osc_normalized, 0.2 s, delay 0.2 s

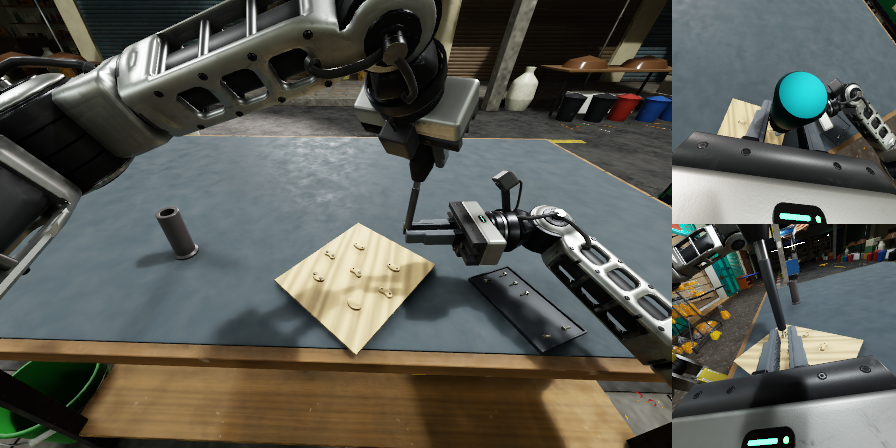R 462 -106 108, 0 100 -7, 100 0 0, 12. L 468 -101 243, 58 -41 -71, -57 -82 0, 35. Base. Camera 127 4 376, 79 4 -61, 5 -100 0

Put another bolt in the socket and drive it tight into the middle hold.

[0.000, 0.000, 0.000, 0.000, 0.000, 0.000, 0.78, -0.005, 0.005, 0.073, 0.000, 0.000, 0.000, 1.00, 0.000, 0.000, 0.000]
